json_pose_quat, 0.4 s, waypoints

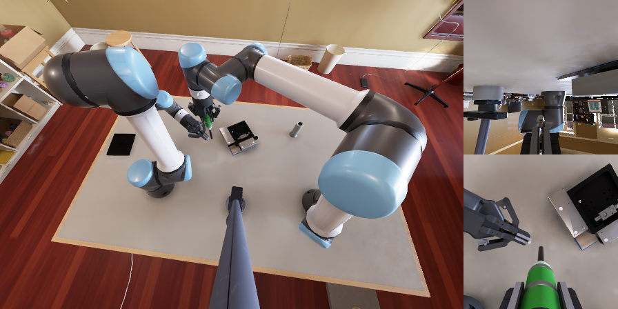R 319 168 290, 2 0 -100, 0 -100 0, 31. L 340 215 90, -47 -82 -33, 86 -51 1, 2. Camera -100 7 842, 42 5 -91, 12 -99 0
{"right": {"position": [0.319, 0.168, 0.290], "rotation": [0.000, -1.000, 0.001, -0.012], "gripper": 0.031}, "left": {"position": [0.340, 0.215, 0.090], "rotation": [0.292, 0.710, 0.403, -0.499], "gripper": 0.002}}

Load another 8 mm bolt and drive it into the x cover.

{"right": {"gripper": 0.000}, "left": {"position": [0.331, 0.190, 0.093], "rotation": [0.299, 0.697, 0.402, -0.513], "gripper": 0.000}}
